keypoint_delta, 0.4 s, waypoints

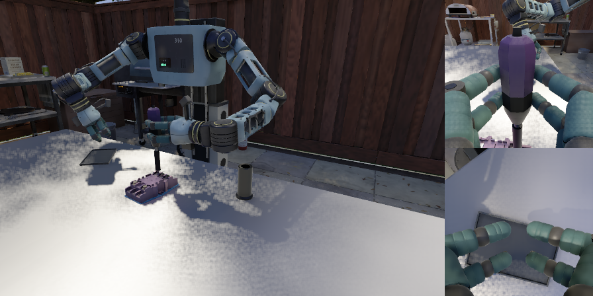R -425 307 924, 39 90 18, 42 0 -91, 14, tips 19 -15 109, 19 15 109, -19 15 109, -19 -15 109. L -184 200 716, -86 5 50, 50 0 86, 27, tips 19 20 130, 19 -23 131, -19 -23 131, -19 20 130. Base. Camera 375, 0 34 94, 100 -1 0

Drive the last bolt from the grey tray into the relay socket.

R500500500498500504502500496t500500500i500500500m500500500r500500500 L500507500492500487507500512t500476489i499539478m499539477r499463478 B500500500
